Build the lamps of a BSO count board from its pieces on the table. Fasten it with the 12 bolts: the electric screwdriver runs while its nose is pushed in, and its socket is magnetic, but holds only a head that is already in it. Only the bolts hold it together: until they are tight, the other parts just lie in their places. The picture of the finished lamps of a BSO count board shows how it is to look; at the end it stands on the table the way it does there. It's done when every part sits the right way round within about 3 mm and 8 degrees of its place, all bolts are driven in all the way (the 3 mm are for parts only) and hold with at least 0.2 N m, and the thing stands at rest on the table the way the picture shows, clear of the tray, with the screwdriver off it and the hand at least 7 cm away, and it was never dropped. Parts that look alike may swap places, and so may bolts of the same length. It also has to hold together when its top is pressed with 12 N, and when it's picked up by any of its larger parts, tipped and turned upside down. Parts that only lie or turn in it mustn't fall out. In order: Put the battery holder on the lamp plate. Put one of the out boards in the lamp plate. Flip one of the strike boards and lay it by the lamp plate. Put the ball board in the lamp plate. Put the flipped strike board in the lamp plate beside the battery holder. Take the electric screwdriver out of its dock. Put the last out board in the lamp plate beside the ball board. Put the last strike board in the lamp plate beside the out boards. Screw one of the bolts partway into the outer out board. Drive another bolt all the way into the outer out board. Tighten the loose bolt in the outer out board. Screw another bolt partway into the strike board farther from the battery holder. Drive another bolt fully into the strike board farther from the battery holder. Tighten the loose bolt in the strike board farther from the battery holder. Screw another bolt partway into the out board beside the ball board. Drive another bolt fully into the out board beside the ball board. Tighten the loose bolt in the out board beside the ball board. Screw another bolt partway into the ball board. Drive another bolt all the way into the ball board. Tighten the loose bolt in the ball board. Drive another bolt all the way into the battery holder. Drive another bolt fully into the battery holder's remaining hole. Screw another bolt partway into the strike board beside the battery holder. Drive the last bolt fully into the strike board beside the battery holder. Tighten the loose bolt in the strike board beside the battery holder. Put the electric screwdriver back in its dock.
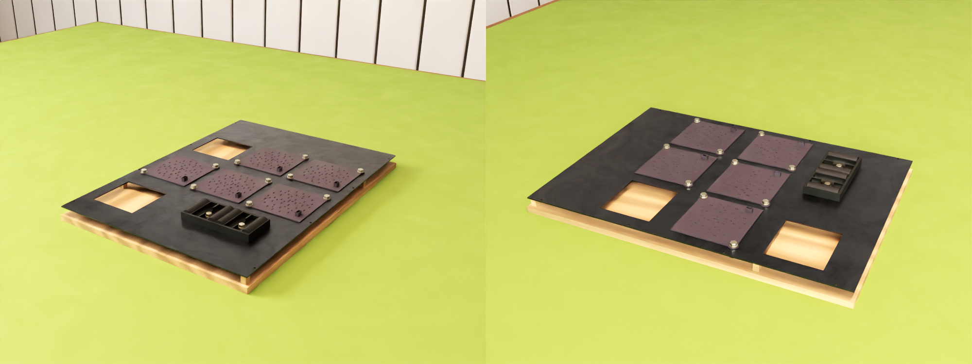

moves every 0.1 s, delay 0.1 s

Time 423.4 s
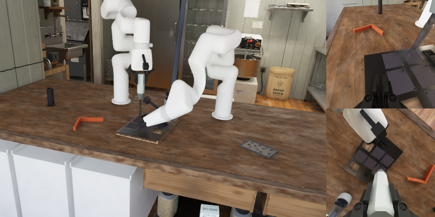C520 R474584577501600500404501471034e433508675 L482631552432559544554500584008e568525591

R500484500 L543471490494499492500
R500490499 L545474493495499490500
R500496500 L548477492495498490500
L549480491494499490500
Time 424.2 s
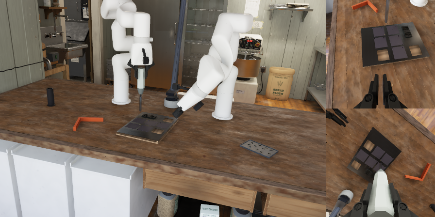C520 R474579577501600500404501471034e433508675 L524614544450582527549501587008e586510614

L553500492495499488500
L554500490494498488500
L553501490494498488500
L555501490494498488500
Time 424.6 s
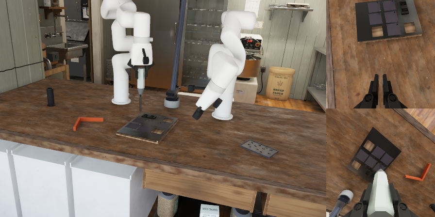C520 R474579577501600500404501471034e433508675 L547614540464592519547500588008e591509620

L554501490494499488500
L554501490495499488500
L553502491495499488500
L554504490494498488500
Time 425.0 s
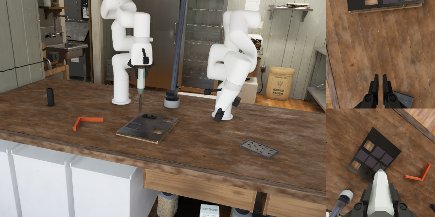C520 R474579577501600500404501471034e433508675 L571615536480597510545500589008e594508625

L553509490494498488500
L551514491495498489500
L549518491495499489500
L549521491495498489500
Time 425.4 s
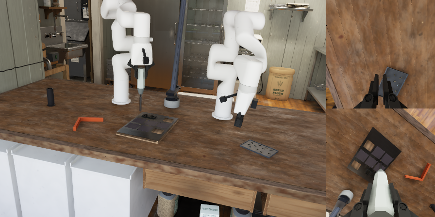C520 R474579577501600500404501471034e433508675 L594620531496600502543500591008e595508623

L546525492495498489500
L545526492495499490500
L536526494496499492500
L526523494497499494500
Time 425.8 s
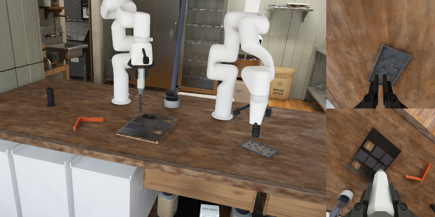C520 R474579577501600500404501471034e433508675 L612631528510599496540500592008e595510615

L515523497498500496500
L511522498499500497500
L505516499499500498500
L501510499
